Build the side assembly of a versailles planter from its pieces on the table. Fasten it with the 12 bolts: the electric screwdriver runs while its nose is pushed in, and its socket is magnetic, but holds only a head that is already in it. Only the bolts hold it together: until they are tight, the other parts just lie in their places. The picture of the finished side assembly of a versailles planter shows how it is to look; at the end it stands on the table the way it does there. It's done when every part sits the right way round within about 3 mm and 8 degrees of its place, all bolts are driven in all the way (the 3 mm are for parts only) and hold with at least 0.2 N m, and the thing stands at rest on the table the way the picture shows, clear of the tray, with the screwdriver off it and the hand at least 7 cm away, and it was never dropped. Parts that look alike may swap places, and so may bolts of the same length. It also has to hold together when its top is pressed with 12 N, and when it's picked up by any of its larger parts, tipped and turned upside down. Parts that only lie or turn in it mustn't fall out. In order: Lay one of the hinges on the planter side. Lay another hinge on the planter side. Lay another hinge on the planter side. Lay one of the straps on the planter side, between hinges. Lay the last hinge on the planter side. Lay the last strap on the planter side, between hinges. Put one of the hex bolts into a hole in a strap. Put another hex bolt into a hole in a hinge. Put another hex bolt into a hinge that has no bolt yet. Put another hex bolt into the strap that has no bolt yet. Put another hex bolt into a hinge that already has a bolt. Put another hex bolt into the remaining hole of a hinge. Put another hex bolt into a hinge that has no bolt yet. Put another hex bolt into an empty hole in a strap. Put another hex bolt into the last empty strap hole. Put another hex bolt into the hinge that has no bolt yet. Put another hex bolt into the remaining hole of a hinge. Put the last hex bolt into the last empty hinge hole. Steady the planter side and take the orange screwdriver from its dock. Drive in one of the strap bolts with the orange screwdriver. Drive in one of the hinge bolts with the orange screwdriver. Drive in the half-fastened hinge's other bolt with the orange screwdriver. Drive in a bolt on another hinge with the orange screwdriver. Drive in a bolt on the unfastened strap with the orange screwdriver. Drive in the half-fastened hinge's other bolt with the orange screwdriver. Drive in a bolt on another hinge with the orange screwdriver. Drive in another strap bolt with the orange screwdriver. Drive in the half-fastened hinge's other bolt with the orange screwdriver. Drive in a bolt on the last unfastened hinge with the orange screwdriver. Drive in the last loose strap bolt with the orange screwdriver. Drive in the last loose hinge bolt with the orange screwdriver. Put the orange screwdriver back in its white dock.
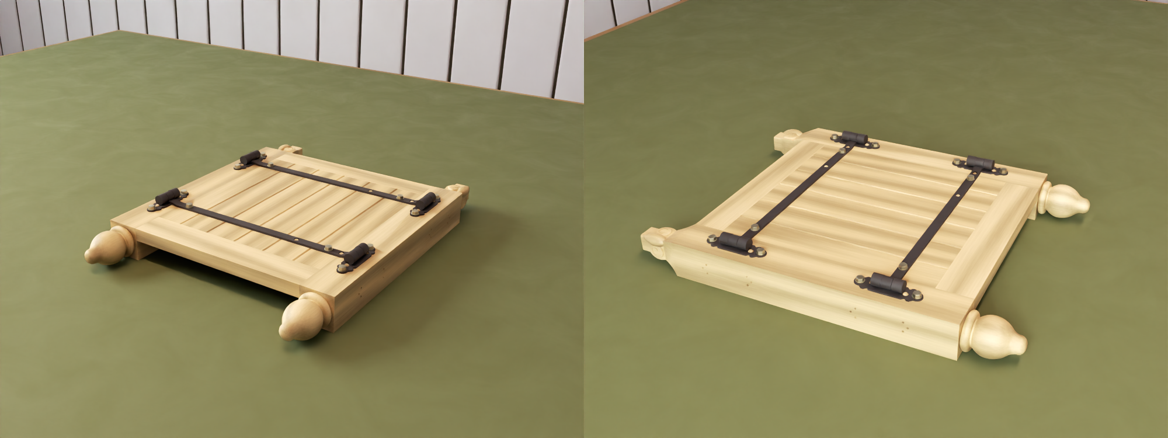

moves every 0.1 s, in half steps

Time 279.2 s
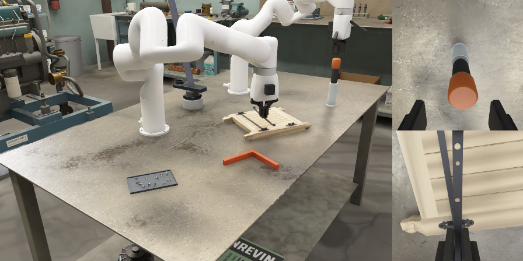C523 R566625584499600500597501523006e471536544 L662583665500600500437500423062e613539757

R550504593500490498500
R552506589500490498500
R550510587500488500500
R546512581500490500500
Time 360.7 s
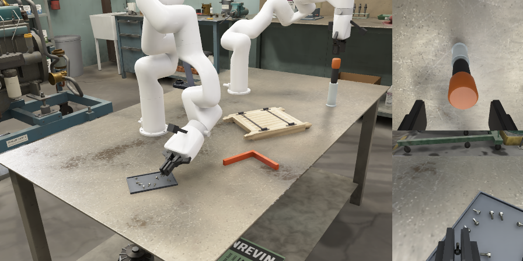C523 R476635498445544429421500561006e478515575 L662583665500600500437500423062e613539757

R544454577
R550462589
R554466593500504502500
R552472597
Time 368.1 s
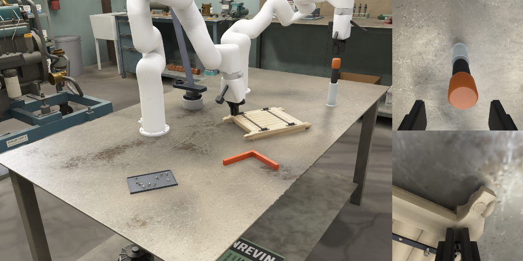C523 R540636620508599507425502566006e459506605 L662583665500600500437500423062e613539757

R500504500
R500504500
R500504500
R500506500
hold
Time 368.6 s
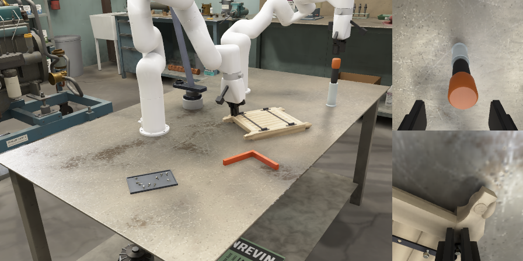C523 R540636620508599507425502566006e460506605 L662583665500600500437500423062e613539757

R500500500
hold
hold
hold
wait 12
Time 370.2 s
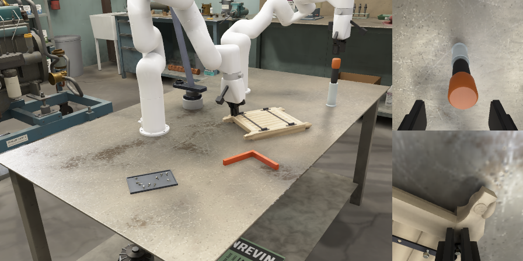C523 R540636620508599507425502566006e460506605 L662583665500600500437500423062e613539757

hold
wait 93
R500500500500500500514
R500500500500500500508
hold
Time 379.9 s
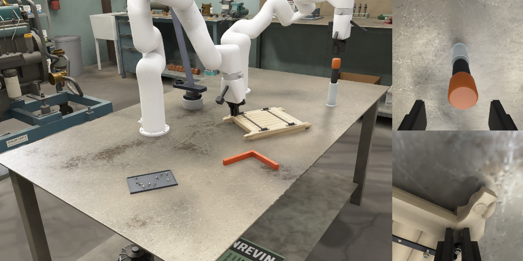C523 R540636620509599507425502566008e460506605 L662583665500600500437500423062e613539757

hold
R500492500
R500480500
R498464486500502500500
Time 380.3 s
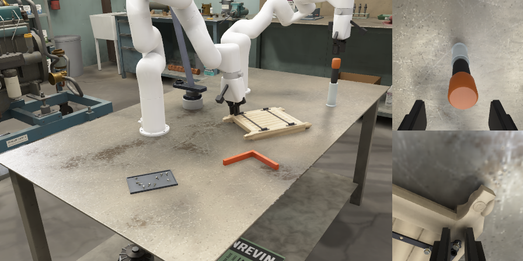C523 R540635620509599507425502566014e458506605 L662583665500600500437500423062e613539757

R491456462500510500500
R484458432502518500500
R480466408502524502500
R473476395500528504506
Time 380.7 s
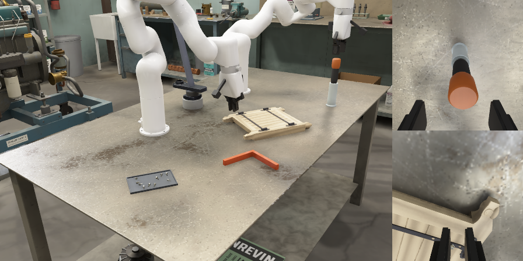C523 R538627610510599507431502572014e445507606 L662583665500600500437500423062e613539757

R471484391496528504500
R467490389494530508500
R465492391494532510500
R463492391492534514500
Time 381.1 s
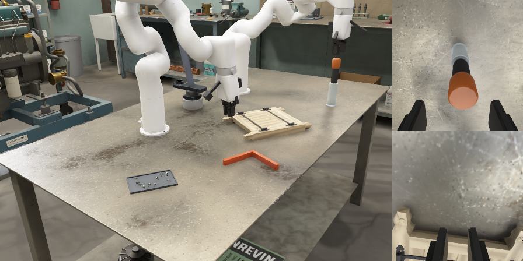C523 R532624587507600503448501585020e441507608 L662583665500600500437500423062e613539757

R457494393490534518500
R453494393491534524500
R449496397491534526500
R445498397491536528500
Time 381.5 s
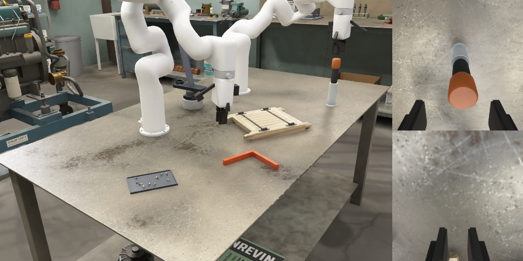C523 R523622565494600498470500595020e447506608 L662583665500600500437500423062e613539757

R436500400493536532500
R430502402495536534500
R430504406497536534500
R426508408499538536500
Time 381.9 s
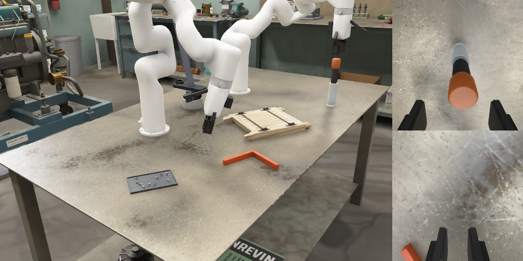C523 R507622542469595500499500600020e458506599 L662583665500600500437500423062e613539757

R426508416501536538500
R420510418505536538500
R418512426507534538500
R414514430509534538500
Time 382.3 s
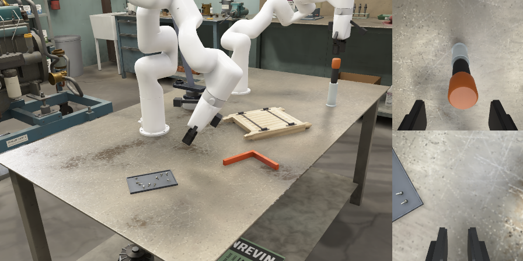C523 R491624525447584514525500597020e469510583 L662583665500600500437500423062e613539757

R412518434513534536500
R408520434515534536500
R406522438517534536500
R411524444517532532500
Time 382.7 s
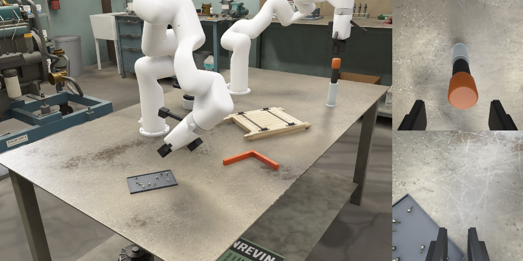C523 R472628511434566537549500587020e478521564 L662583665500600500437500423062e613539757

R413528450519530530500
R425530460517524524500
R443528475514516518500
R462520481510512512500
